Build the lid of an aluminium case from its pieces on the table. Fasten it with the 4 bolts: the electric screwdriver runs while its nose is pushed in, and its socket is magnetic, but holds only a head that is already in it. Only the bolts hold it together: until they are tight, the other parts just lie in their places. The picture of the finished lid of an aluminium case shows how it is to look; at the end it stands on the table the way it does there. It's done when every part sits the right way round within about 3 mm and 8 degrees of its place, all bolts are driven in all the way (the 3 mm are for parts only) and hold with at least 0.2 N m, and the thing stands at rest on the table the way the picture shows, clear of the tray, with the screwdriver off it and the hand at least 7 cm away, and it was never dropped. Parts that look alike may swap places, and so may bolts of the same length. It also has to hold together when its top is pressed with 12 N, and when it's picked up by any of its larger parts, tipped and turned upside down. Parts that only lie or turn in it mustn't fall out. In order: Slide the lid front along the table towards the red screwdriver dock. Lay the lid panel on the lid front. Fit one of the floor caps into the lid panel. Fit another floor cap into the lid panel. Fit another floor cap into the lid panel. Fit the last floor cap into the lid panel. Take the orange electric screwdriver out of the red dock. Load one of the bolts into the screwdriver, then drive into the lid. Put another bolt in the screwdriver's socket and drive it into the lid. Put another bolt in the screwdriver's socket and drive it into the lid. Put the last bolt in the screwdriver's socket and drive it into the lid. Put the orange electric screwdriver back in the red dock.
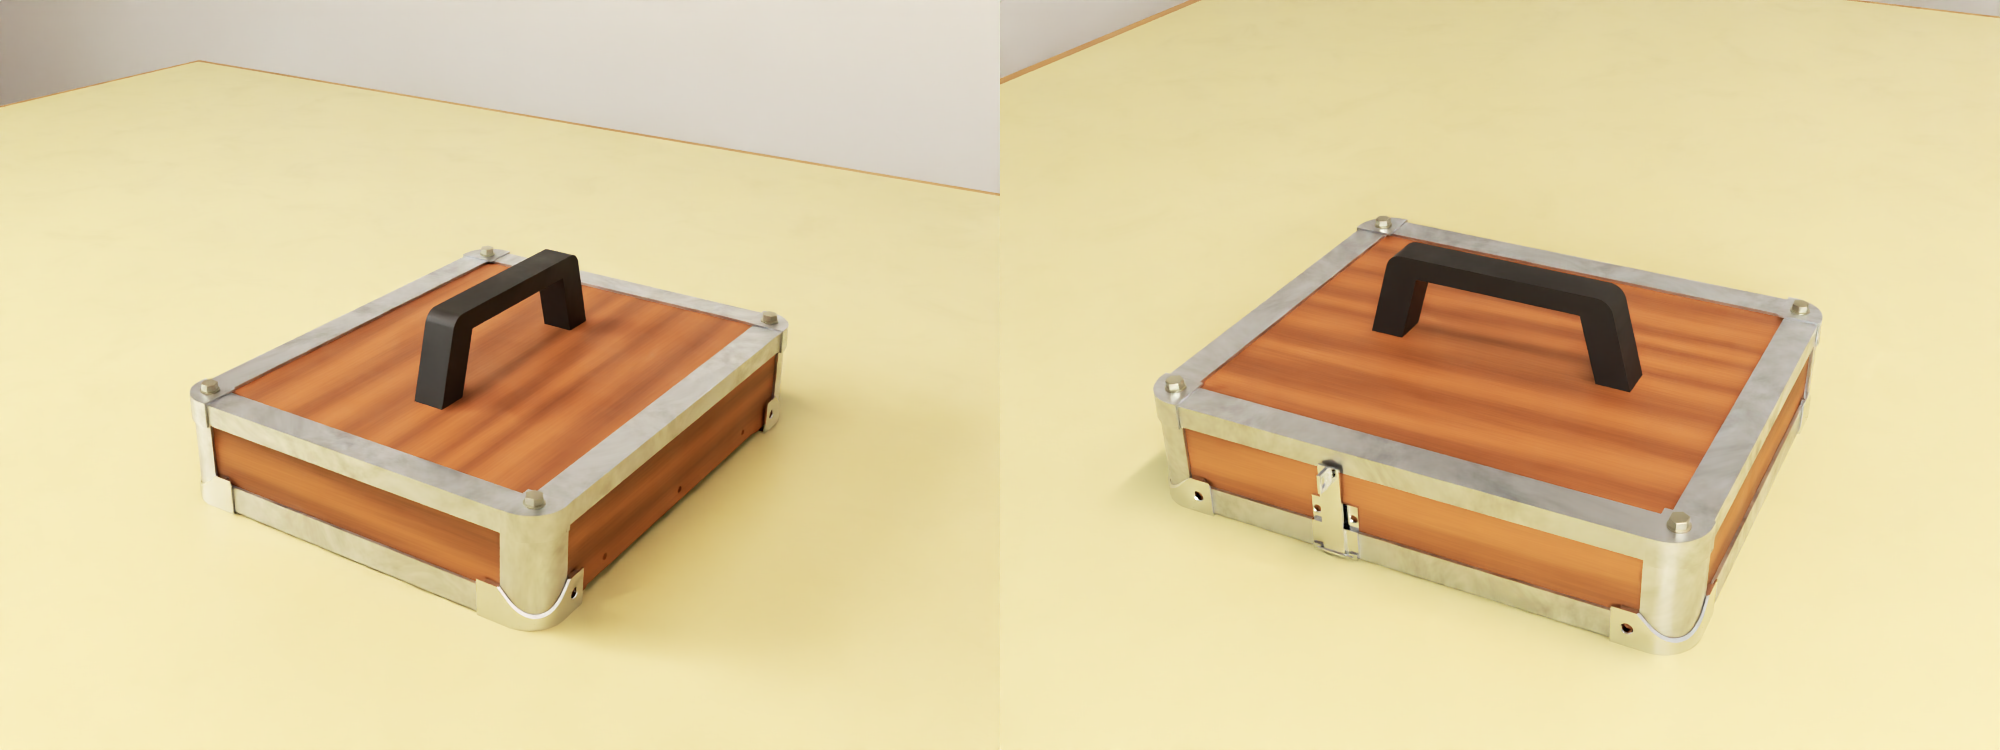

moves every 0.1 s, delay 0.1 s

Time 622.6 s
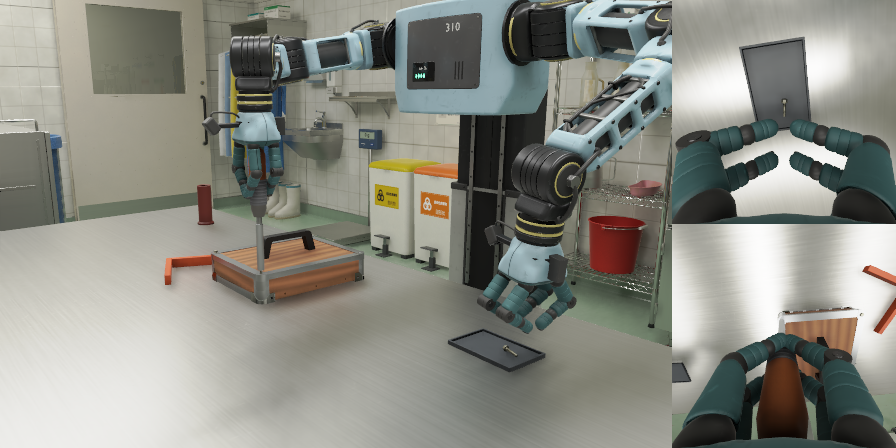C512 R464537504500600503446497584000t520497629i519506630m481505630r481496629e473480579 L561576441495599512590500543009t519513609i519487609m481487609r481513609e620478464

hold
hold
hold
hold
R500504502
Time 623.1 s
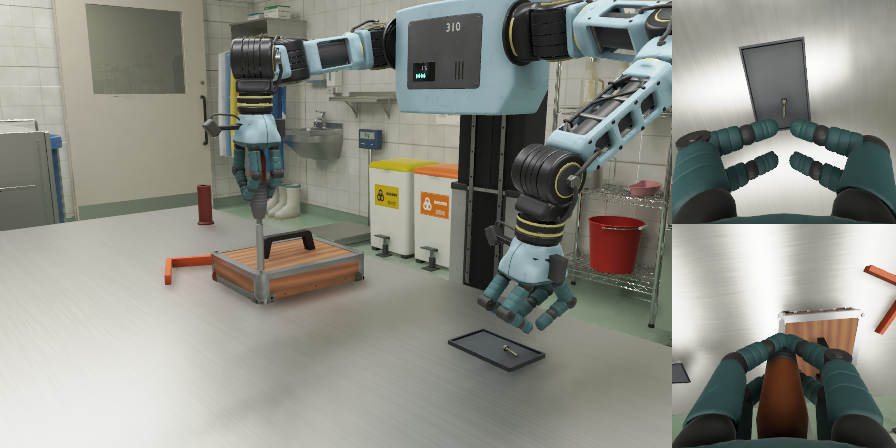C512 R464537504500600503446497584000t520497629i519506630m481505630r481496629e473480579 L561576441495599512590500543009t519513609i519487609m481487609r481513609e620478464

hold
hold
hold
R500504501
hold
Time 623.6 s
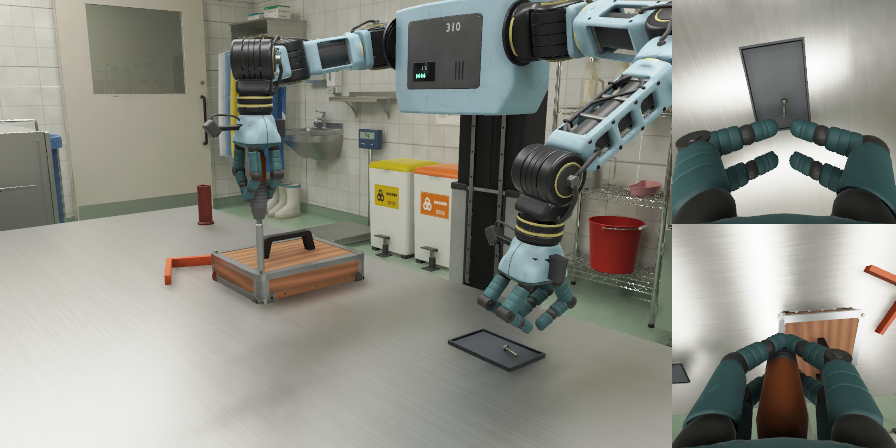C512 R464537504500600503446497584000t520497629i519506630m481505630r481496629e473480579 L561576441495599512590500543009t519513609i519487609m481487609r481513609e620478464

R500504502
hold
R499504502
hold
R500504502
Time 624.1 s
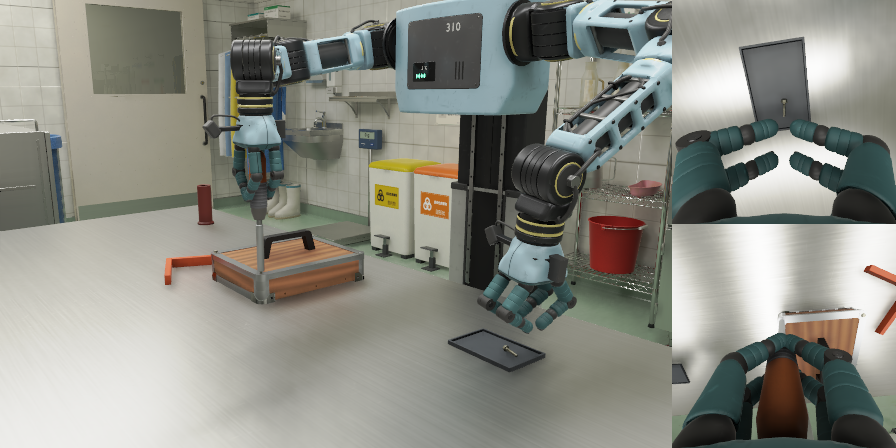C512 R464538504500600503446497584000t520497629i519506630m481505630r481496629e473480579 L561576441495599512590500543009t519513609i519487609m481487609r481513609e620478464

R500504502
R500505502
hold
R500504502
hold
